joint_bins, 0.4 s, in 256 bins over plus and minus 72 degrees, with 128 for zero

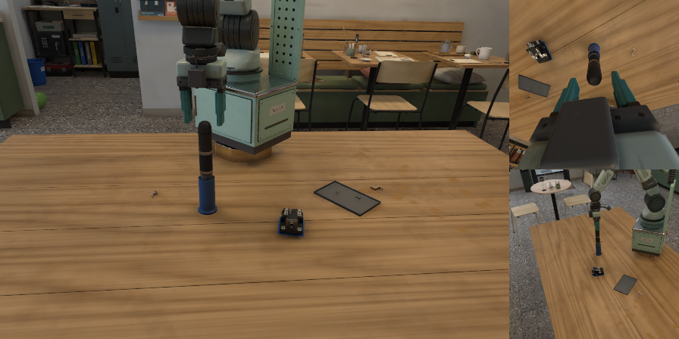R joints -25 22 7 122 -4 36 5, 334 172 240, -1 0 -100, 50 -87 -1, 62. Camera 868 742 508, -70 -55 -45, -63 77 3

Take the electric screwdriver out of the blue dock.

126 140 126 131 125 114 131 169
